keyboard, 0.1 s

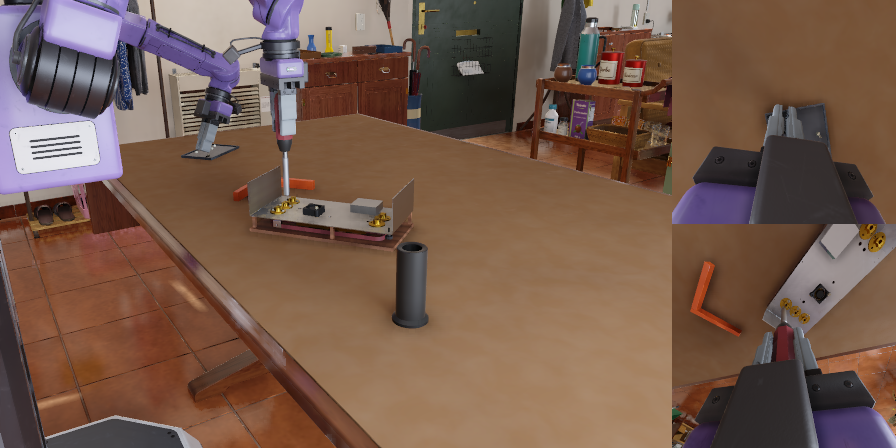R -100 218 1100, 0 100 0, 44 0 -90, 28. L -359 361 1570, -29 90 -34, -75 1 66, 7. Base. Camera 1155, -1 35 94, 100 2 0

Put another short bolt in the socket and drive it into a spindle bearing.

R> x28 L> z2
